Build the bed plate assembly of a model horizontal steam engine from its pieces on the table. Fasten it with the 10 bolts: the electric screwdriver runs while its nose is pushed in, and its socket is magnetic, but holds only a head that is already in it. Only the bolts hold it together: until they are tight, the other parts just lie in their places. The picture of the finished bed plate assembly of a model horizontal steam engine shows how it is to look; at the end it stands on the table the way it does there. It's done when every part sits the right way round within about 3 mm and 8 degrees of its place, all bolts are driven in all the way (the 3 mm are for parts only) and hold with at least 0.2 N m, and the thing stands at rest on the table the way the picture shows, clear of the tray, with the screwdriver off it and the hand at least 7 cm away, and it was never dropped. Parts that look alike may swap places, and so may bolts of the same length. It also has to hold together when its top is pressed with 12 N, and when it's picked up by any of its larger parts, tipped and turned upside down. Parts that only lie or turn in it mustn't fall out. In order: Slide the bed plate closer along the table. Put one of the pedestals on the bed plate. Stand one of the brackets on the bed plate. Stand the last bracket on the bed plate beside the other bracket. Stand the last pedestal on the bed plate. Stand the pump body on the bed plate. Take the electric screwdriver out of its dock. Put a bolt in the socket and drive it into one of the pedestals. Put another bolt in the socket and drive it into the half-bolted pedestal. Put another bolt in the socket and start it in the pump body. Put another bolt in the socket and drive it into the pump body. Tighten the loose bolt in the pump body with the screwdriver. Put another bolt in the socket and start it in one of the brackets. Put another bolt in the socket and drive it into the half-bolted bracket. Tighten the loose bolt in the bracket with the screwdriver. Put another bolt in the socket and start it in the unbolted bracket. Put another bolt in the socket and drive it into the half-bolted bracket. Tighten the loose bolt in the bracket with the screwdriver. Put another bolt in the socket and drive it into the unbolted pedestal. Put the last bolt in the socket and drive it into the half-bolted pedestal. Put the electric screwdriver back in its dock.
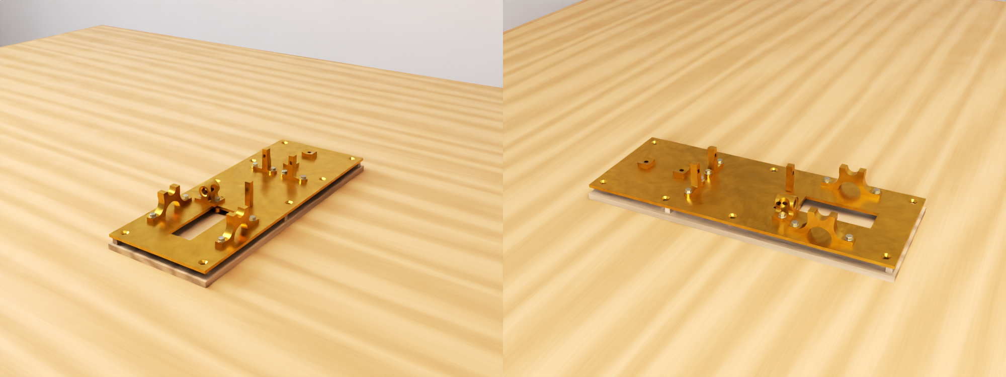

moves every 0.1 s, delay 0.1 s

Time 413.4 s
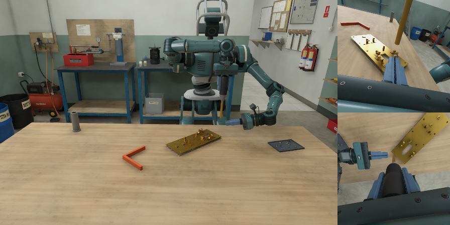C521 R569577525500600499400500496037e503527562 L572623525404519521521500598002e659595580

L485498504
L493499503
L498500501
hold
hold
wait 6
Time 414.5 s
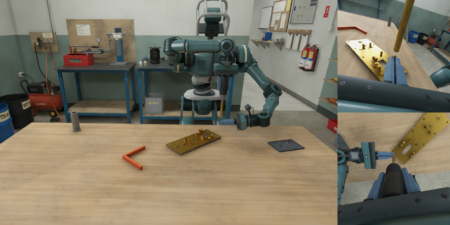C521 R569577525500600499400500496037e503527562 L568622526404518521521500598002e657596579

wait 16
L500497500
L500492500500499501500
L500489499
L500491499
L500493499
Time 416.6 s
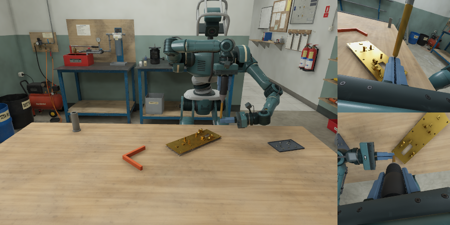C521 R569577525500600499400500496037e503527562 L568619526404517520520500598002e658595580

L499492499
L499491499500500502500
L500492499501500504500
L500493499501500506500
L498494500501500509500
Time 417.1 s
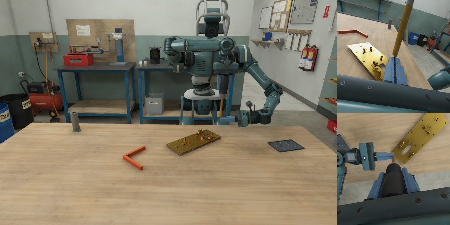C521 R569576525500600499400500496037e503526562 L568617526403514520520499598002e658595580

L498496501502500510500
L500497500502500510500
L500498500501500508500
L500498500
hold
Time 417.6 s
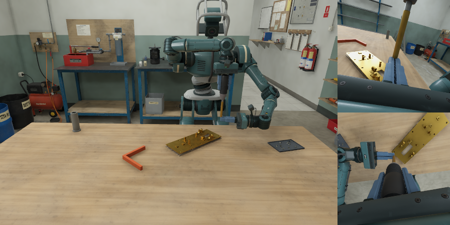C521 R570576525500600499400500496037e503527562 L568616526402501521521500598002e655599581

L500498500500500497500
L500499500499500495500
L501501500499500495500
L501502500499500497500
L500502500
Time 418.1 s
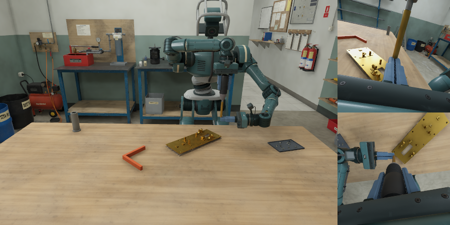C521 R570576525500600499400500496037e503527562 L568617526403508521521500598002e656597580

L499502500
hold
hold
hold
L500500500
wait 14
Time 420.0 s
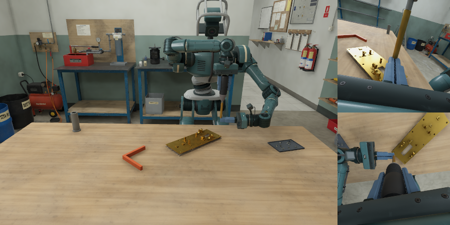C521 R569577525500600499400500496037e503527562 L568618526403508521521500598002e656597580

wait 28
L500499500500500500514
L500500500500500500510
hold
hold
L500500501500500500509
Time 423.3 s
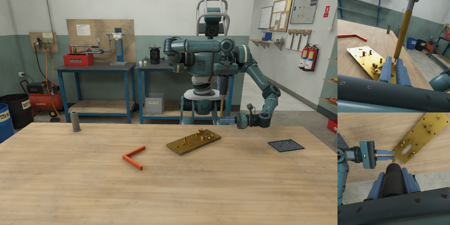C521 R569577525500600499400500496037e503527562 L568618526403508521521500598012e656597580

R499494500 L501502499500500497500
R498487499 L502507496499500493521
R491487496 L502512494498500489500
R481495492499499500500 L503517492497500484521
R481505492 L503519491496499483500
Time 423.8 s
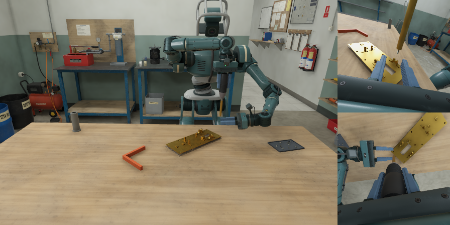C521 R567574524500600499400500496037e500526563 L568622524405521521521499598042e656593577

R490514496 L502518492496499484509
R497518498 L502514494497500487500
R499517499 L501509495498500491500
R499516500 L500505497499500495500
R499517501
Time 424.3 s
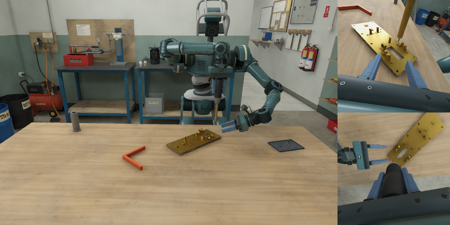C521 R562582522500600498400500495037e497531562 L569629520412544518521500598056e655589574

R499517501 L501500500
R500517501
R500514500
R501511500
R501507501
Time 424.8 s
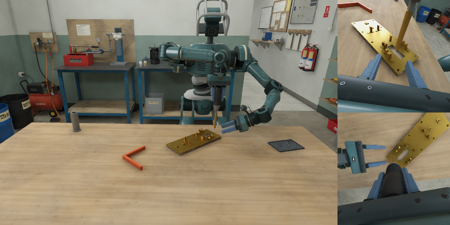C521 R562591522500600498400500495037e496535561 L570629520413545519521500598056e655589574

hold
R500499501
hold
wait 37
R500500499
R500502498
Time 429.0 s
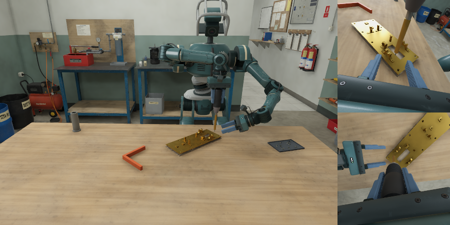C521 R562593522500600498400500495037e496536560 L570629520413545519521500598056e655589574

R500506499
R500510500
R500511500
R501510501
R501506501
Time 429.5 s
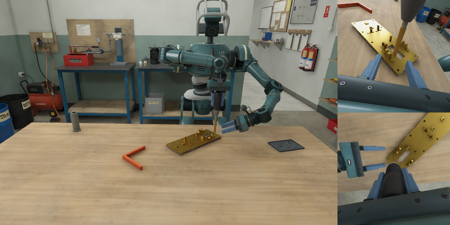C521 R562598521500600498400500495037e496538560 L570629520413545519521500598056e655589574

hold
R500499500
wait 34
R500499500
R500500500
R500501500
R500502500
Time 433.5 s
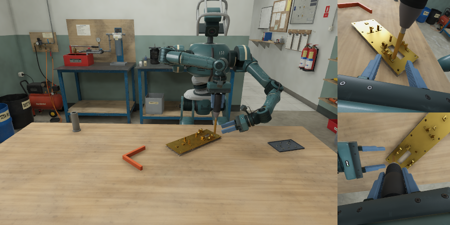C521 R562599522500600498400500495037e496539560 L570629520413545519521500598056e655589574

R500502500
R499502500
R499501500
R499503500
R500503500
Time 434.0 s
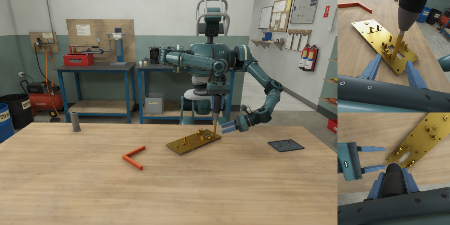C521 R562601521500600498400500495037e496539560 L570629520413545519521500598056e655589574

hold
hold
hold
hold
hold
hold
L500500500
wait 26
R500499500
R500497500
R499497500
